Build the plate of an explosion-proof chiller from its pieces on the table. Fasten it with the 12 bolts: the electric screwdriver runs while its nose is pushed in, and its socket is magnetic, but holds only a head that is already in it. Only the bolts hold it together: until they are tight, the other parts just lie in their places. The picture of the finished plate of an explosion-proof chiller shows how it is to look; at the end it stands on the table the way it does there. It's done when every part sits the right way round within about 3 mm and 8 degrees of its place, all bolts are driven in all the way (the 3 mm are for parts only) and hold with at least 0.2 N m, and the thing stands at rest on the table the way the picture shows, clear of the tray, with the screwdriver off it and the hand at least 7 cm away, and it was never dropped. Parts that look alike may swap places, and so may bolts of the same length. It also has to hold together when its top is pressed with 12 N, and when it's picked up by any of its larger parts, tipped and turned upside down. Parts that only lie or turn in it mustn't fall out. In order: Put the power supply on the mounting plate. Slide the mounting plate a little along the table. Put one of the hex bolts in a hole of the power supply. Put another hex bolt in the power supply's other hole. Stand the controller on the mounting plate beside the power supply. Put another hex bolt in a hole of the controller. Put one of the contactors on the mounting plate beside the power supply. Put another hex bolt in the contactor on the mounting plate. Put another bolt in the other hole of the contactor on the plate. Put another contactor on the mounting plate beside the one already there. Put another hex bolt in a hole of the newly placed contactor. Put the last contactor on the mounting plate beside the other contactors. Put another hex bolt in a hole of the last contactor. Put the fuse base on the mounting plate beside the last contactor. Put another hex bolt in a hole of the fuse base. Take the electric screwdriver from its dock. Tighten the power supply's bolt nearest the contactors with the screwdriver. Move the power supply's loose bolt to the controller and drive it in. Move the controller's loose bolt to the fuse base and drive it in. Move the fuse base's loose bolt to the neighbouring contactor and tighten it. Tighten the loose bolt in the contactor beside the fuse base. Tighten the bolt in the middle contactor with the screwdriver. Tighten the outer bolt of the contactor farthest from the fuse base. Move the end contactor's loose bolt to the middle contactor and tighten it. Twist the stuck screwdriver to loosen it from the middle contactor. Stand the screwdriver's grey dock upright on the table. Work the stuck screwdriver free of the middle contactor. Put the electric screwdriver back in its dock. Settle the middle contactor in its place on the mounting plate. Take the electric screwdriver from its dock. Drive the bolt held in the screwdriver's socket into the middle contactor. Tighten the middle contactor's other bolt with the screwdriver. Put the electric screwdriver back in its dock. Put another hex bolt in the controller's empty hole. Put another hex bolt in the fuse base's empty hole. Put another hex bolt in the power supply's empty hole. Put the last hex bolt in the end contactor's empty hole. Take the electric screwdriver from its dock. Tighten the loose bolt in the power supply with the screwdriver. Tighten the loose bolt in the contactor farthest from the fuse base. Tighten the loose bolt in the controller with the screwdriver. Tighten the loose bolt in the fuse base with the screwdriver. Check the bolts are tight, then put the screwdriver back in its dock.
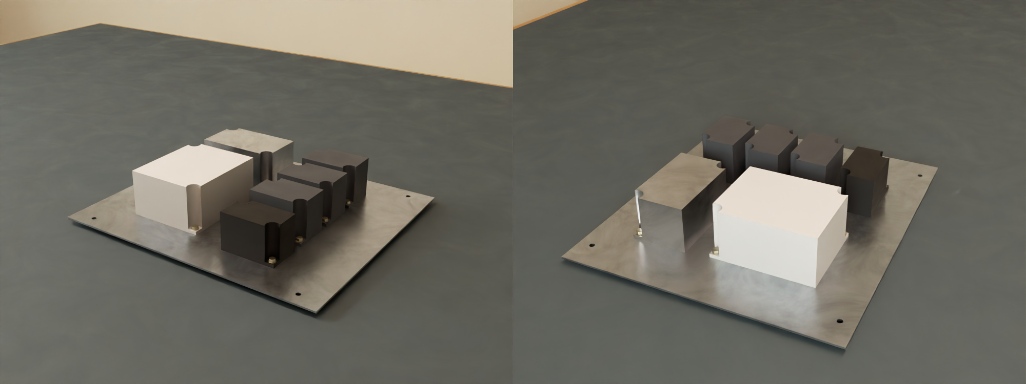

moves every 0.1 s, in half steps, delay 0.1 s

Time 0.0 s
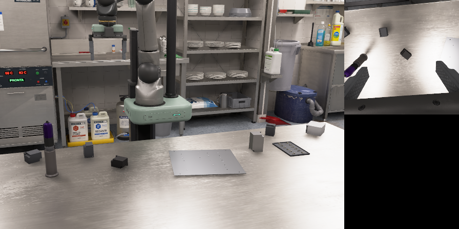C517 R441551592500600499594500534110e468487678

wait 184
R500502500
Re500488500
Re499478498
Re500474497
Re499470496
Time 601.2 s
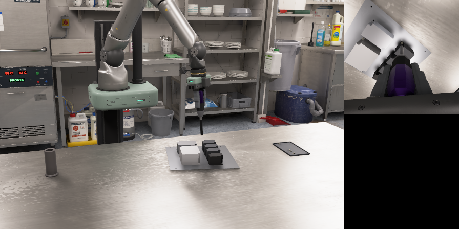C517 R534603612511599492562499579031e470480644

R506540498
R507542496
R506538495
R503526495
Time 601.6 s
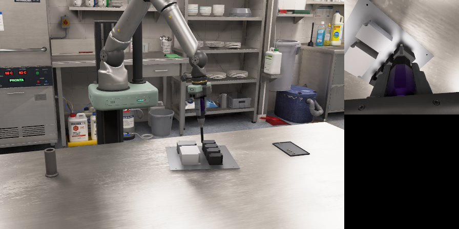C517 R535613611510599493562499579031e476485640

R502516496
R502508499500494500500
R499506498498486501500
R497502500497474503500
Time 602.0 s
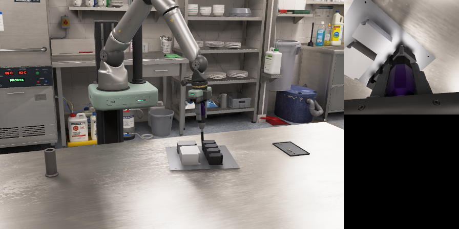C517 R535616611511599493557500582031e478487639

R494502500496462501500
R494502502495452504500
R494502502494442505500
R498502504494434505500
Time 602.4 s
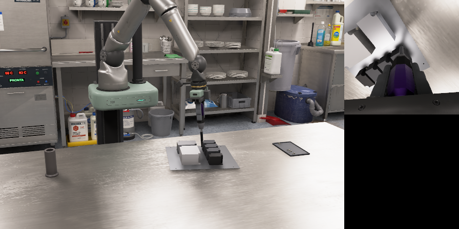C517 R534616612511599493530503595031e476487637

R498502504494428505500
R501502504494422505500
R500502506495420507500
R501502504495418507500
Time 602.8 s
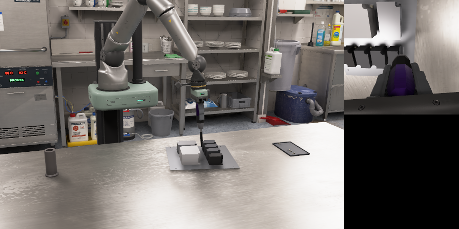C517 R533616613511599494473509596031e473488632

R503502503494418505500
R503504503494418505500
R503504503495420504500
R503502500495428504500
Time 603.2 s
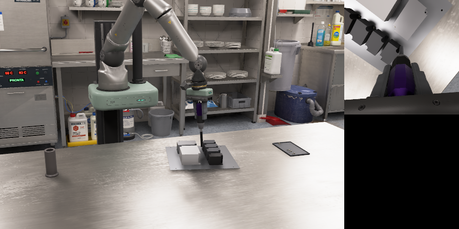C517 R532616614509599495421510560031e469490627

R502502499495436504500
R500502497497440503500
R502502496497446503500
R502502496497460503500
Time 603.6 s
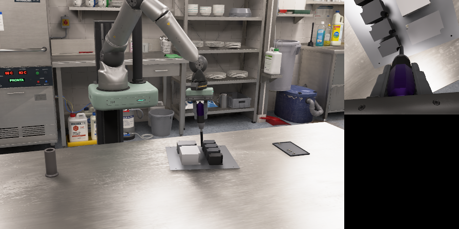C517 R531616613508600496401508515031e466492621

R503502497497472500500
R502502499499486498500
R500502500500496500500
hold
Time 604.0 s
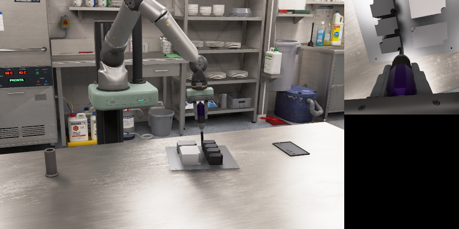C517 R531616612508600496400508497031e465494619

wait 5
R500500500
R499496498500504500500
R496490498502510499500
R496482501503530497500
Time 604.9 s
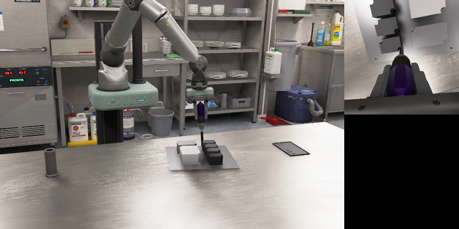C517 R531616612508600496400508498031e465493619

R497478503505554496500
R500478503506576495500
R497480500507590496500
R498480501507594496500
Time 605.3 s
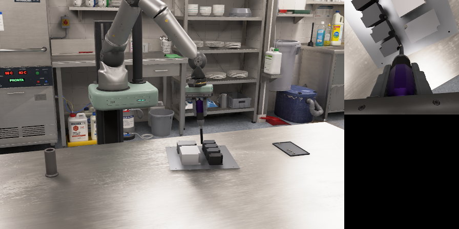C517 R531612613509599496407510536031e464489624

R498480501506594495500
R498480501508594494500
R497480500508594494500
R497480500508594494500
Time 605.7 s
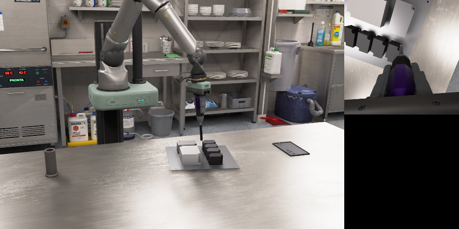C517 R532608613510599495456509589031e466484632

R500480500508594494500
R500480500509594495500
R501480502507588496500
R501484502505568496500
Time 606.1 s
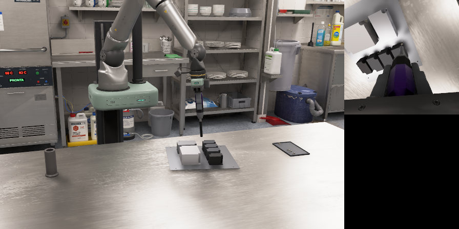C517 R533604613511599494528503596031e468481640

R501490502503546497500
R499496498502524499500
R499498498
hold
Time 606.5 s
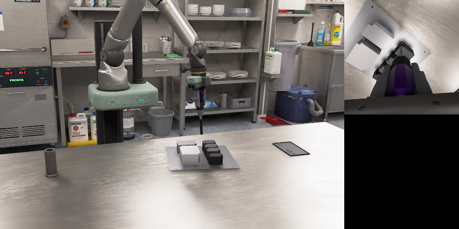C517 R533602612510599492562500578031e469480644

hold
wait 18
R501504502
R501512502
R502524499
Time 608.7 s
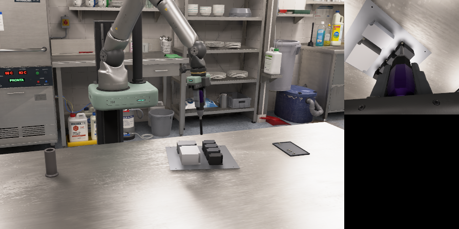C517 R533602612510599492562500579031e469480644

R502538496
R505542496
R506540495
R506530495
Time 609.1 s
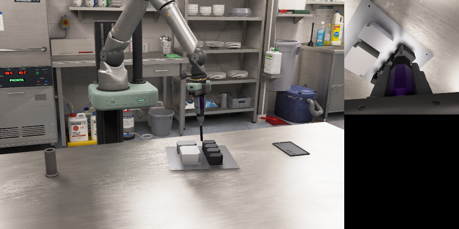C517 R534610612510599492562500579031e474484641

R503520497
R502510499499496498500
R499506498500490500500
R499502498498478501500
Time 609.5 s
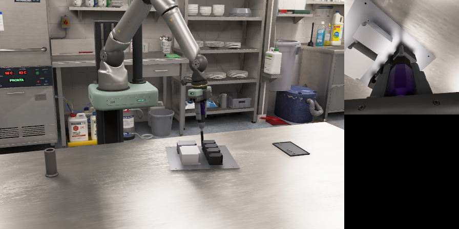C517 R535615611511599492561500579031e477487639

R497500500497466503500
R496500501495454504500
R497500503495444504500e485506479
R497500503495436504500
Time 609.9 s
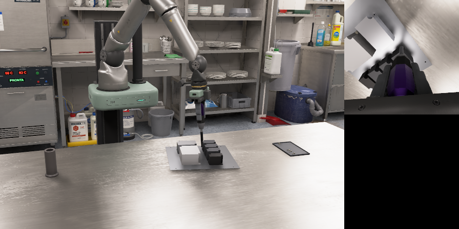C517 R534616611511599493539502592031e475487636

R498500504494430505500
R501500504494426505500
R501502504494422505500
R501502504494418505500
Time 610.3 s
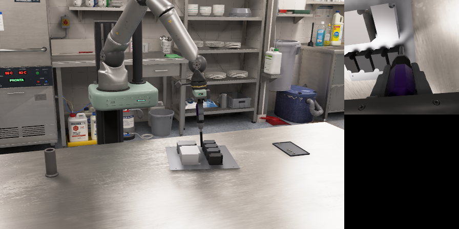C517 R533616613510599494486507599031e472488631

R503502503494416505500
R503502503494416505500
R503502503495420504500
R501502502495426504500
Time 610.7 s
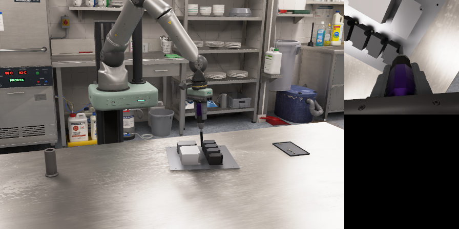C517 R532616614509599495424510564031e468491624

R502502499495432504500
R502502496497440503500
R502502496497444503500
R500502497497454503500
